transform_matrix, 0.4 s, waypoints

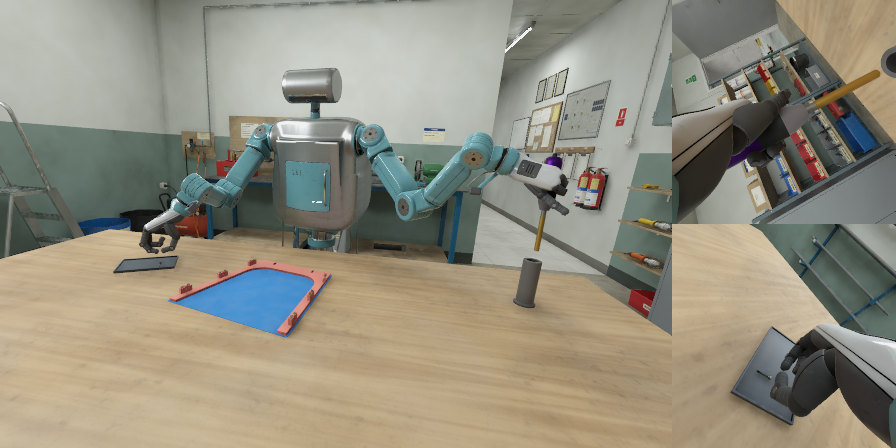R 626 -212 31, 7 5 -100, 64 -77 1, 0, tips 18 37 106, 19 58 108, 7 43 74. L 319 788 279, -66 66 -36, -71 -70 1, 0, tips 66 -95 79, 21 -30 76, 5 -27 63. Base. Camera 1187 598 353, -89 -40 -24, -42 91 4
right matrix: 0.763 0.643 0.072 0.626 0.641 -0.766 0.047 -0.212 0.085 0.010 -0.996 0.031; gripper: 0.000; thumb: 0.018 0.037 0.106; index: 0.019 0.058 0.108; middle: 0.007 0.043 0.074
left matrix: 0.240 -0.711 -0.661 0.319 -0.263 -0.703 0.661 0.788 -0.934 0.015 -0.356 0.279; gripper: 0.000; thumb: 0.066 -0.095 0.079; index: 0.021 -0.030 0.076; middle: 0.005 -0.027 0.063
base: 0.000 0.000 0.000

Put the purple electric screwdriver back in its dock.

right matrix: 0.763 0.643 0.072 0.626 0.641 -0.766 0.048 -0.213 0.086 0.010 -0.996 0.031; thumb: 0.017 0.036 0.106; index: 0.018 0.058 0.107; middle: 0.006 0.043 0.075
left matrix: 0.241 -0.711 -0.660 0.319 -0.271 -0.702 0.658 0.785 -0.932 0.020 -0.362 0.196; thumb: 0.065 -0.095 0.080; index: 0.022 -0.030 0.067; middle: 0.006 -0.032 0.057
